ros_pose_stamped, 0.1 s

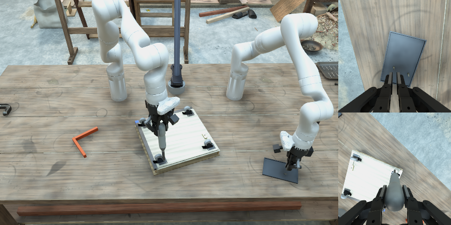R 574 -80 1033, 3 7 -100, 67 -74 -4, 34. L 599 459 828, 1 -1 -100, -100 10 -1, 8. Camera 1311 -56 1812, -73 1 -69, 1 100 0
right_pose: {position: {x: 0.5738, y: -0.0803, z: 1.0332}, orientation: {x: -0.934, y: -0.356, z: -0.025, w: 0.029}}
right_gripper: {position: 0.0344}
left_pose: {position: {x: 0.5994, y: 0.4586, z: 0.8275}, orientation: {x: 0.671, y: -0.741, z: 0.008, w: 0.002}}
left_gripper: {position: 0.0080}

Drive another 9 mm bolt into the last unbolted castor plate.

right_pose: {position: {x: 0.5747, y: -0.0879, z: 1.0163}, orientation: {x: -0.929, y: -0.369, z: -0.022, w: 0.011}}
right_gripper: {position: 0.0246}
left_pose: {position: {x: 0.6025, y: 0.4660, z: 0.8156}, orientation: {x: 0.668, y: -0.744, z: -0.008, w: -0.012}}
left_gripper: {position: 0.0090}
